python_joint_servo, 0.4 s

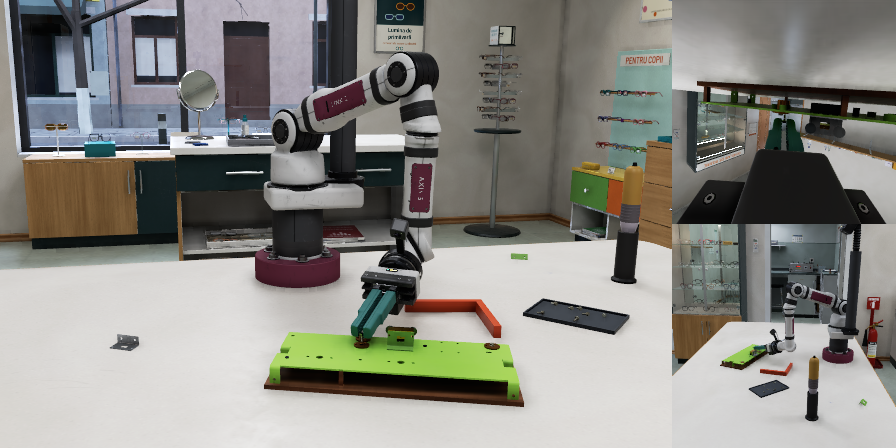R joints -30 64 118 -141 91 -25, 451 12 53, 78 -57 -25, 59 81 0, 6. Camera 1318 -231 385, -95 22 -20, 23 97 1
arm.servo_j([-0.526, 1.116, 2.067, -2.462, 1.587, -0.431])
arm.gripper.move(0.006)

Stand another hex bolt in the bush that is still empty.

arm.servo_j([-0.522, 1.126, 2.065, -2.479, 1.593, -0.426])
arm.gripper.move(0.000)
